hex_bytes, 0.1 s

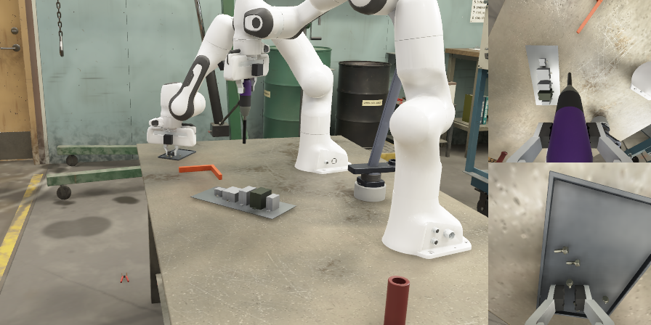R -289 570 2137, -2 100 -2, 98 2 -19, 11. L 10 245 1728, -1 100 1, 58 0 82, 37. Camera 1346, 0 27 96, 100 -1 0

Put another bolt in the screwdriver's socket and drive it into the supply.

800800800800800800EB6800800800800800800FFF
